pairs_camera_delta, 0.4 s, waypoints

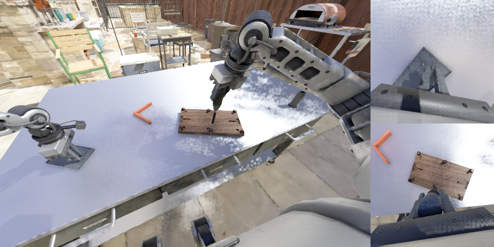R 120 -101 450, -15 47 87, 88 -33 33, 34. L -434 129 493, 0 70 71, 31 68 -67, 12. Base. Head -18 45. Camera 465, 0 -71 -71

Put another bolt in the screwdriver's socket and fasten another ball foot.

R: position x=+0 y=-1 z=-1 grip=-10 | L: position x=+0 y=+6 z=+6 rotation rx=+0.1 ry=+0.0 rz=+0.0 | base forward=+0 left=+0 turn_left=+0.0
